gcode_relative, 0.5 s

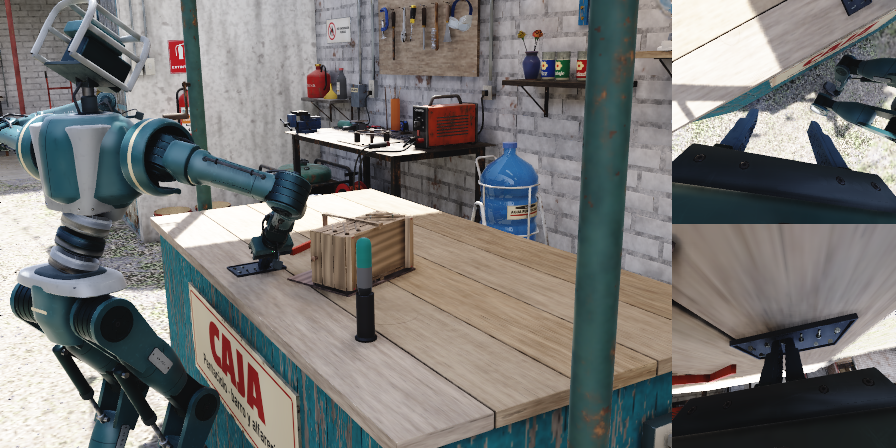R 399 -200 19, 32 60 -73, -89 46 0, 6. L 391 324 273, 11 -32 -94, -94 -34 0, 69. Base. Camera -1024 -1475 599, 79 56 -24, 57 -82 -3

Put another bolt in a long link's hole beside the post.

T1 G91 G1 X0.7 Y-9.6 Z37.6 A-3.5 B1.6 C2.7 S0.1
